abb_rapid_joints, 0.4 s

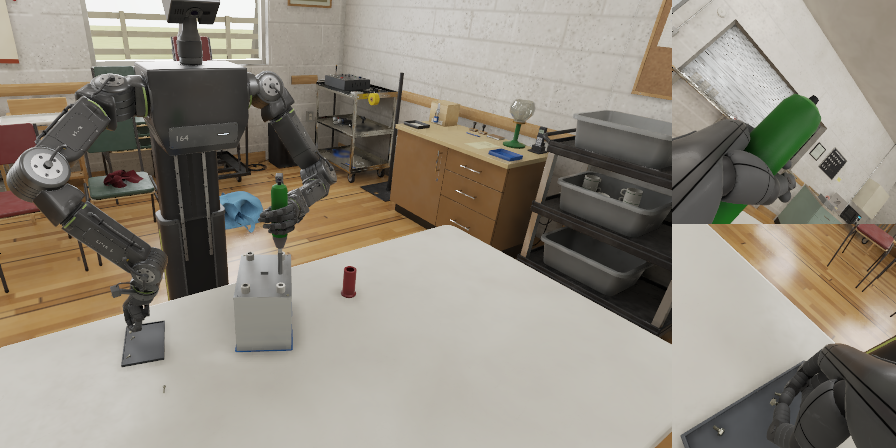R joints 67 43 -124 94 72 -63 -125, 361 -288 38, 36 -13 -93, -92 -21 -33, 0, tips 15 34 90, 16 45 91, 5 38 53, -8 36 48, -18 35 43. L joints 23 28 -46 103 95 9 22, 541 -14 380, 24 -97 11, -94 -26 -24, 0, tips 14 -45 102, 17 -65 105, 4 -38 104, -10 -50 102, -23 -50 91. Torso joints 857. Base. Camera 1340 -369 791, -74 51 -44, 54 84 5
T_ROB_R: MoveAbsJ [67.4,42.9,-124.2,93.6,72.4,-63.1,-125.5], vmax, fine, tool0;
T_ROB_R: g_MoveTo 0.0;
T_ROB_R: Set_thumb [15.0,33.8,89.6];
T_ROB_R: Set_index [15.8,45.0,90.5];
T_ROB_R: Set_middle [5.1,38.1,52.9];
T_ROB_R: Set_ring [-8.3,36.0,47.5];
T_ROB_R: Set_little [-18.2,35.2,43.2];
T_ROB_L: MoveAbsJ [23.2,27.6,-46.3,103.4,95.1,9.4,21.7], vmax, fine, tool0;
T_ROB_L: g_MoveTo 0.0;
T_ROB_L: Set_thumb [13.6,-44.9,101.9];
T_ROB_L: Set_index [17.2,-64.8,104.8];
T_ROB_L: Set_middle [3.6,-38.3,104.3];
T_ROB_L: Set_ring [-10.3,-49.7,102.4];
T_ROB_L: Set_little [-23.4,-50.4,91.0];
Set_torso [857.1];
Set_base [0.0,0.0,0.0];

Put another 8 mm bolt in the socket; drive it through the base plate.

T_ROB_R: MoveAbsJ [65.0,51.9,-119.1,100.7,65.6,-53.0,-110.1], vmax, fine, tool0;
T_ROB_R: Set_thumb [15.2,37.8,87.5];
T_ROB_R: Set_index [16.8,41.4,88.3];
T_ROB_R: Set_middle [5.0,38.1,52.8];
T_ROB_R: Set_ring [-8.3,36.1,47.3];
T_ROB_R: Set_little [-18.0,35.2,43.2];
T_ROB_L: MoveAbsJ [23.3,27.7,-46.3,103.3,95.5,9.3,21.2], vmax, fine, tool0;
T_ROB_L: Set_thumb [12.7,-70.7,87.0];
T_ROB_L: Set_index [17.4,-57.3,104.6];
T_ROB_L: Set_middle [4.7,-25.8,97.6];
T_ROB_L: Set_ring [-10.3,-49.6,102.4];
T_ROB_L: Set_little [-22.7,-49.4,90.9];
Set_base [0.0,-0.1,0.0];
